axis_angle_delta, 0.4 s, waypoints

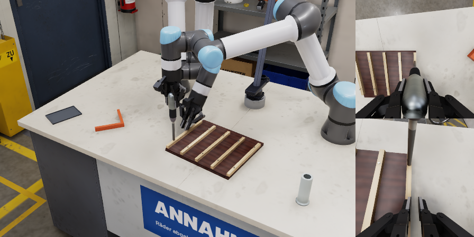R 392 -155 53, 50 -17 -85, -10 -99 14, 14. L 494 -154 220, 0 0 -100, -10 -100 0, 35. Camera 1658 631 1026, -71 -46 -54, -54 84 -2

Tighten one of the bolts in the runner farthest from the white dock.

right position: 0.0 0.0 -0.2; rotation: -0.75 0.66 -0.06 0.3; gripper: 1.4
left position: 0.0 0.0 -0.4; rotation: -0.44 -0.26 -0.86 0.1; gripper: 2.6
